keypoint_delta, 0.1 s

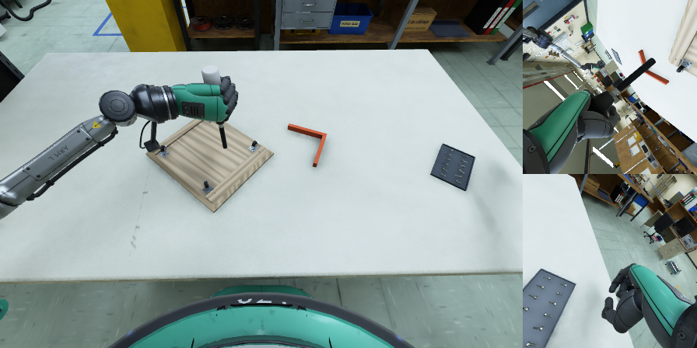R 694 456 362, 0 100 -4, 71 3 70, 2, tips 17 35 106, 18 60 108, 7 44 74, -10 40 66, -21 39 60. L -66 310 422, 41 13 90, -89 -15 43, 0, tips 35 -63 103, 20 -37 69, 5 -36 69, -9 -31 66, -21 -30 64. Base. Head 0 52. Camera 561, 0 84 54, 100 0 0

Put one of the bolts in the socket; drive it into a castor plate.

R499519504502501507496501501t500500500i500500500m500500500r500500499l500500499 L500499500500501500500501499t500497499i501491487m500493487r499492484l499491484 B500500500 E500500
